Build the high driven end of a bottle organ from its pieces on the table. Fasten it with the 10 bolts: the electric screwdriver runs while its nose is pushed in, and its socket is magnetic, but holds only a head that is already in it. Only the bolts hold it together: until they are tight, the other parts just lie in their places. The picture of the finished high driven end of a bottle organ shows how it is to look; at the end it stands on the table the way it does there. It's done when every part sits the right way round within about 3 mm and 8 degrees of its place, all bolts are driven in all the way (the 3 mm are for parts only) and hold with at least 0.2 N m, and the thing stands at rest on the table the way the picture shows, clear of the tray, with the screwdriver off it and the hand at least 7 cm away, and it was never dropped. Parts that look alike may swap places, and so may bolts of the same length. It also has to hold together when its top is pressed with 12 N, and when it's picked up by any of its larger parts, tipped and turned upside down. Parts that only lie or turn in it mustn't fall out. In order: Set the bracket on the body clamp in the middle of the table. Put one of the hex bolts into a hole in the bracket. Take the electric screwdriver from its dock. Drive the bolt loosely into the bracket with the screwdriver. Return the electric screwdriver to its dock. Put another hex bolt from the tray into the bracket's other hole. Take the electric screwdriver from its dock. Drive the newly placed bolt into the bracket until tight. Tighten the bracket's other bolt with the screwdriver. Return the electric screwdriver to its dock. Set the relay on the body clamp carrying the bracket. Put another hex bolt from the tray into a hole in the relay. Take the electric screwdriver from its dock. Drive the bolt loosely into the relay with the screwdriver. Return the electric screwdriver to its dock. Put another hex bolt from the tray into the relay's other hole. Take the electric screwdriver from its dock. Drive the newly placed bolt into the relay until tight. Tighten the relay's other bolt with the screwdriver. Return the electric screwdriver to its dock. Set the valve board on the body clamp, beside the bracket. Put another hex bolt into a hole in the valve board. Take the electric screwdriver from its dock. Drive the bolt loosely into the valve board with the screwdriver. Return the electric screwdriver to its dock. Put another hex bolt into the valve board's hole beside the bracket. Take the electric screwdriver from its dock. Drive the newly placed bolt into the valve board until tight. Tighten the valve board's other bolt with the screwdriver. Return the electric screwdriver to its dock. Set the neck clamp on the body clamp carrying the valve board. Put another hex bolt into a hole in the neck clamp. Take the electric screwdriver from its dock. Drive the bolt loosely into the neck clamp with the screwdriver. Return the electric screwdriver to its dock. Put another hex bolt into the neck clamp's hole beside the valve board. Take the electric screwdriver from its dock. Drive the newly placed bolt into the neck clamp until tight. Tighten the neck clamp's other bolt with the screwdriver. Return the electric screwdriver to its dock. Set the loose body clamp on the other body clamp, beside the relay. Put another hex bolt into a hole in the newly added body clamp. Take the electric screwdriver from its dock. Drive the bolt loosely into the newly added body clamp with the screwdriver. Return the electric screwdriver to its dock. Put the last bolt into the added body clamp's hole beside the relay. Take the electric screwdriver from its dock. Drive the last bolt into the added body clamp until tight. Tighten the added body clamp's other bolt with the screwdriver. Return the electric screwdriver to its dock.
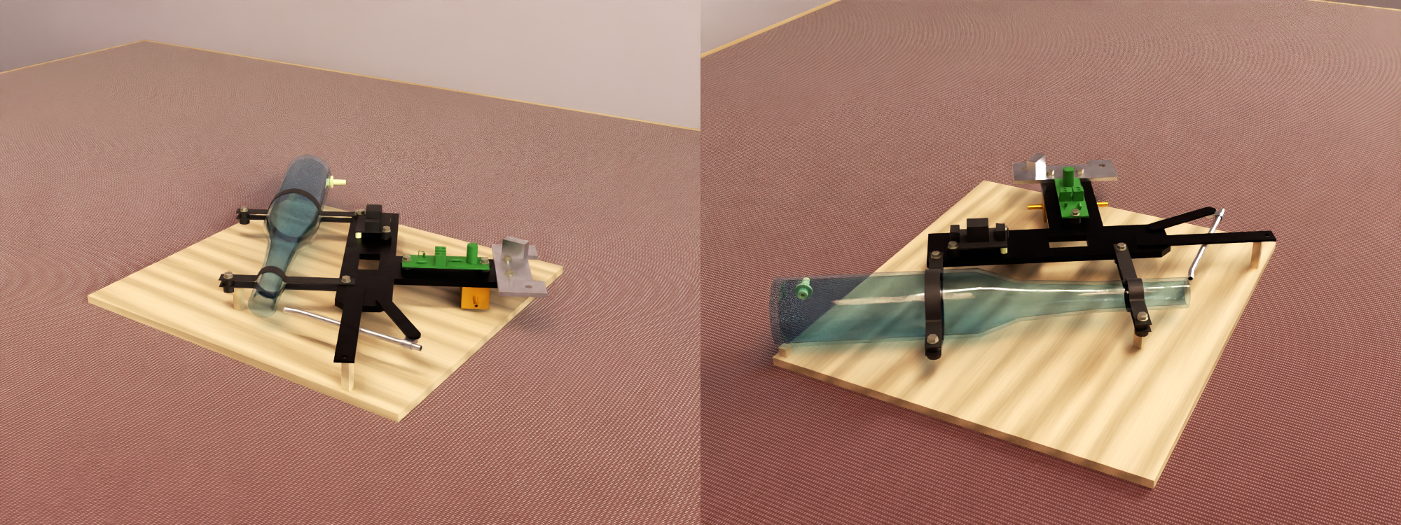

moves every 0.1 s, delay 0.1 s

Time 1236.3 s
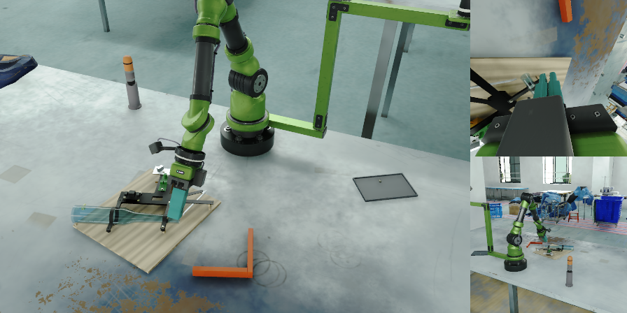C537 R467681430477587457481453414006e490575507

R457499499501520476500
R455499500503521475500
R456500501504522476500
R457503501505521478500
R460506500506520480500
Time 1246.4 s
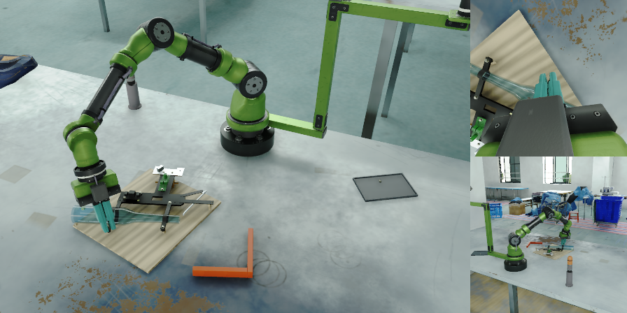C537 R429689428518594471415500447006e454601505

hold
R501504499
hold
R500504499
hold
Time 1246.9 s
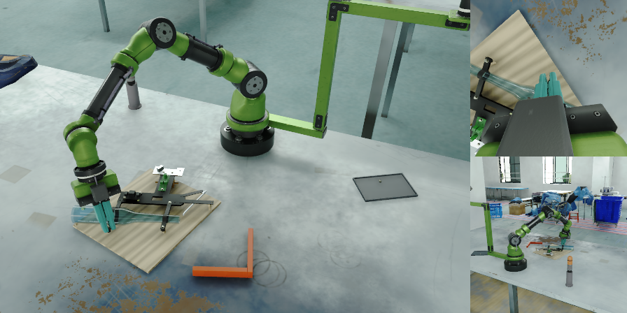C537 R429689428518594471415500447006e456600504

R499504499
R499504500
R500504501
hold
R501504501
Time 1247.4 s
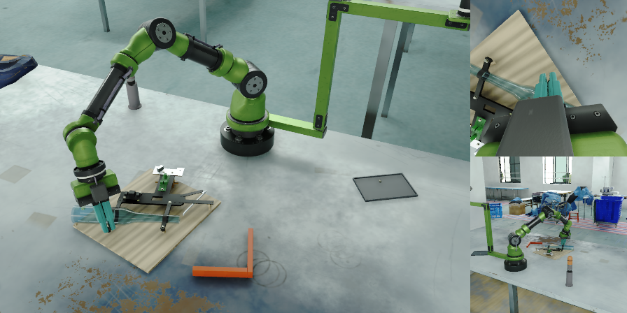C537 R429689428518594471416500447006e455600504

hold
R502504501
hold
R502504500
hold
hold
R501504500
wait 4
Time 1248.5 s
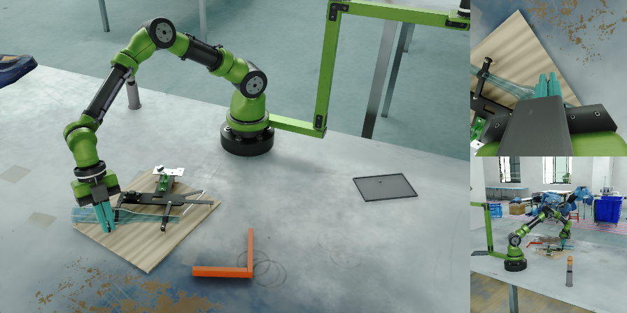C537 R429689428518594471415500447006e455600504

Re503499496
hold
R501504500500500500515
R501503500500500500503
R500502500
hold
R500501500
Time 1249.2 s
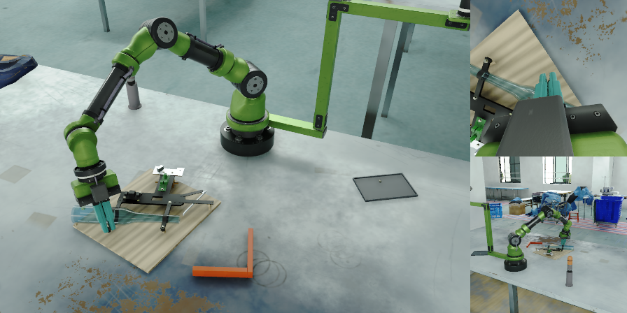C537 R429689428518594471415500447006e456599503

hold
R500499500500500500504
hold
hold
hold
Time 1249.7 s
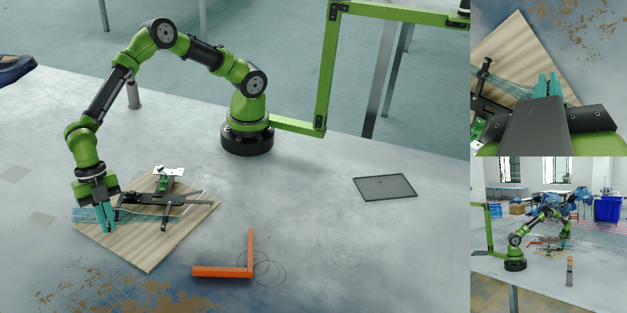C537 R429689428518594471415500447012e456599503

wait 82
R500498500
R500490500
R500482502501502500505
R500478510502505499500
R500475520503509499500
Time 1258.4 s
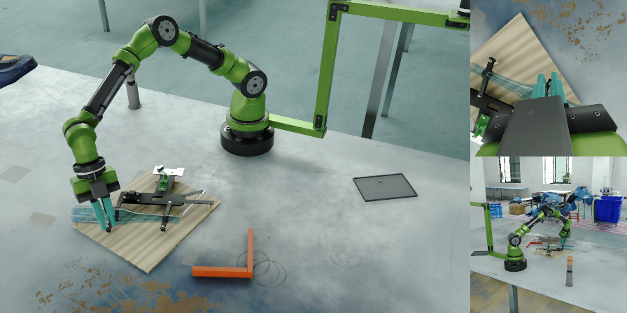C537 R429685428517594471415500448012e458597503

R497471531505514498500
R496469538506518498509
R496469542506520498500
R497471544506520498504
R497474546507521498500
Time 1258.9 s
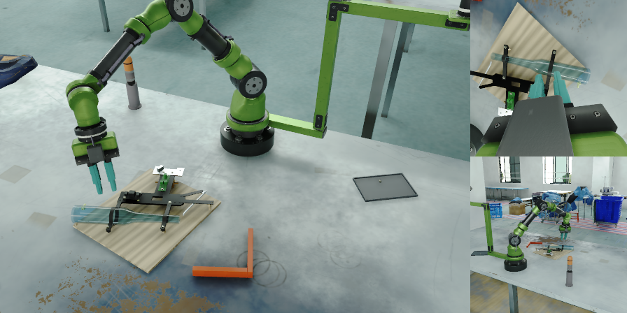C537 R428671442513596475405505469021e467584513

R496477549507523498504
R495479550506523499500
R495480551506523499505
R497482551506524499500
R498485551505524500504
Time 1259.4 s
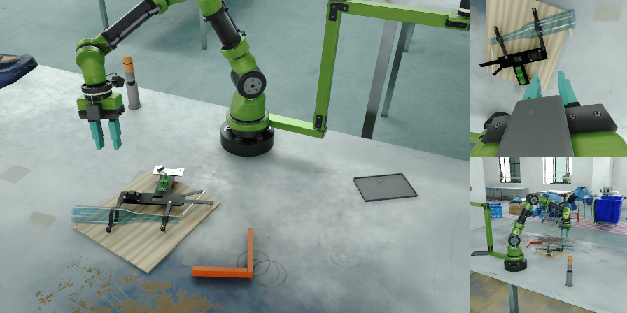C537 R425657470506598482401508514034e481574523

R497485551505524501500
R497485550505524501505
R497486551505525501500
R498487554504525501504
R498487554503525502500
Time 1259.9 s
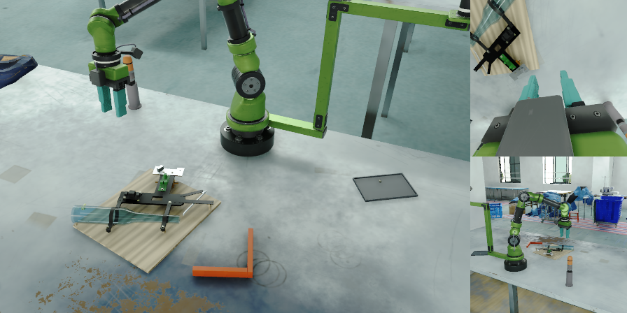C537 R423649498498599490418504557043e494569529

R498488554503525502505
R498489553503525502500
R498492552503525503504
R496494551502525504500
R495495552502525504503
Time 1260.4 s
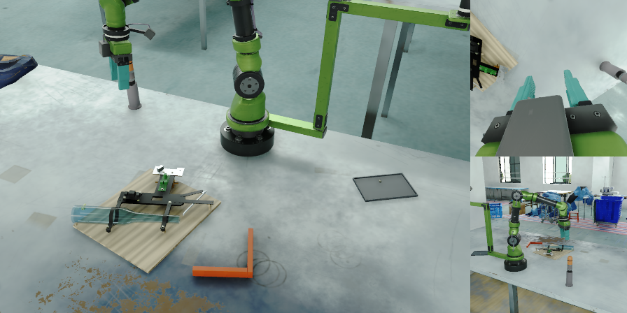C537 R421643526490599497453498588056e503567533

R495496553501526505500
R496497553501526505500
R495499554500525506500
R495501555500525506500
R495505553500525506500e487502499
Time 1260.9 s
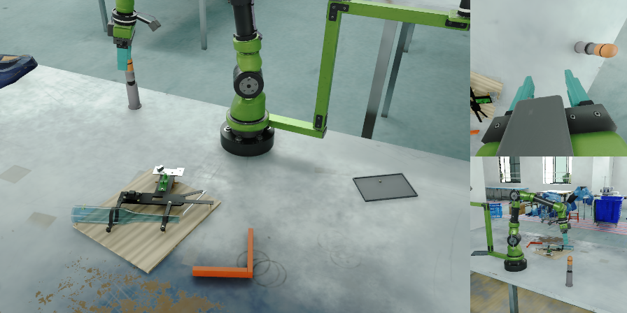C537 R419641552483598505494494600059e503567535

R496510551499524506504
R495515550499523507500e478504496
R495520546499521507500
R492525531500514505500e470508494
R491530520500508503495
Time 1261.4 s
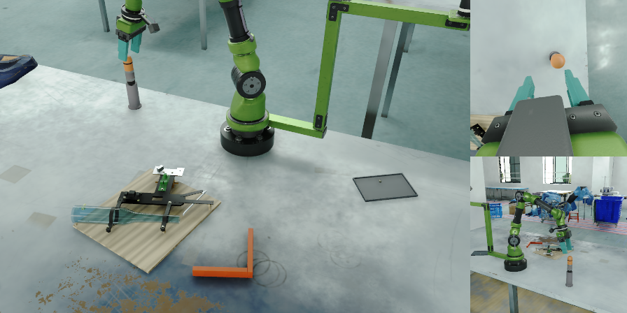C537 R415648581475596512541499591060e493569534

R491530510e471510495
R493529507500500500490
R493528503e476511495
R494526503500500500500
R495521502e482510496
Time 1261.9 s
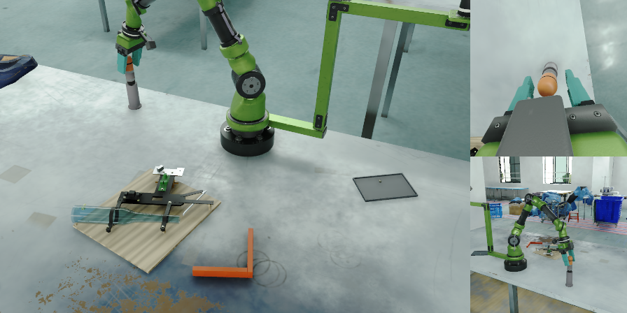C537 R411663588473595514548500588054e477575532

R497515501
R498507500
hold
hold
hold
